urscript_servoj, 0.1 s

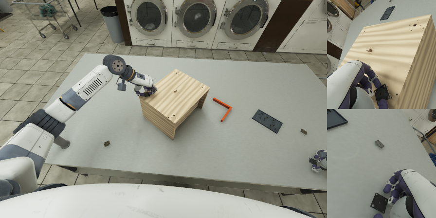R joints -17 62 0 57 73 -24 4, 362 -742 1, 1 0 -100, 82 -57 0, 26, tips 16 18 106, 16 76 107, 6 43 74, -10 40 66, -21 39 59. L joints 48 36 -46 91 77 -72 -37, 570 130 198, 4 0 -100, -28 96 -1, 12, tips 16 -28 107, 17 -66 108, 6 -44 67, -10 -42 60, -22 -40 53. Torso joints 769. Base. Camera 123 6 710, 58 5 -81, 9 -100 0
servoj([-0.2918, 1.0902, 0.0046, 1.0005, 1.2797, -0.4234, 0.0653]) # right
rq_move(185) # right
set_thumb([0.016, 0.018, 0.106]) # right
set_index([0.016, 0.076, 0.107]) # right
set_middle([0.006, 0.043, 0.074]) # right
set_ring([-0.010, 0.040, 0.066]) # right
set_little([-0.021, 0.039, 0.059]) # right
servoj([0.8298, 0.6305, -0.8071, 1.5909, 1.3409, -1.2487, -0.6531]) # left
rq_move(222) # left
set_thumb([0.016, -0.028, 0.107]) # left
set_index([0.017, -0.066, 0.108]) # left
set_middle([0.006, -0.044, 0.067]) # left
set_ring([-0.010, -0.042, 0.060]) # left
set_little([-0.022, -0.040, 0.053]) # left
set_torso([0.769])
set_base([0.000, 0.000, 0.0000])

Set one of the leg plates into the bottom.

servoj([-0.2909, 1.0900, 0.0042, 0.9998, 1.2801, -0.4236, 0.0644]) # right
rq_move(184) # right
set_thumb([0.016, 0.017, 0.107]) # right
set_ring([-0.010, 0.041, 0.065]) # right
servoj([0.8243, 0.6260, -0.8098, 1.5845, 1.3335, -1.2427, -0.6418]) # left
rq_move(255) # left
set_thumb([0.017, -0.031, 0.106]) # left
set_index([0.018, -0.063, 0.107]) # left
set_middle([0.006, -0.044, 0.066]) # left
set_little([-0.021, -0.041, 0.053]) # left
set_base([0.000, 0.000, -0.0001])
